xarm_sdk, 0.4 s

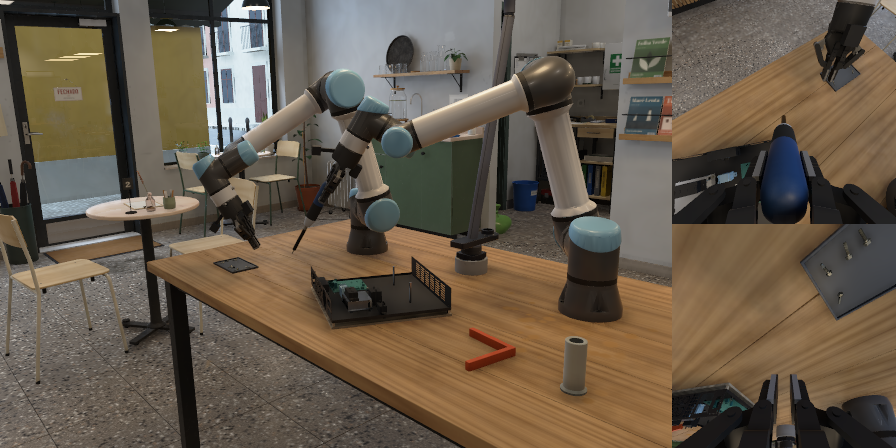R 514 -449 114, -37 32 -87, -67 -74 1, 12. L 425 -183 283, 34 -39 -85, -63 -77 11, 32. Camera 1422 1109 567, -61 -76 -22, -78 63 -3
right.set_servo_cartesian([513.7, -448.6, 113.8, 179.2, 29.2, -42.4])
right.set_gripper_position(119)
left.set_servo_cartesian([425.4, -183.4, 283.3, 172.9, -30.7, -35.5])
left.set_gripper_position(322)

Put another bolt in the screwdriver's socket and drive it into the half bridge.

right.set_servo_cartesian([498.8, -538.1, 93.6, 171.8, 13.1, -31.4])
left.set_servo_cartesian([457.6, -88.9, 291.2, 177.4, -14.8, -37.3])
left.set_gripper_position(0)
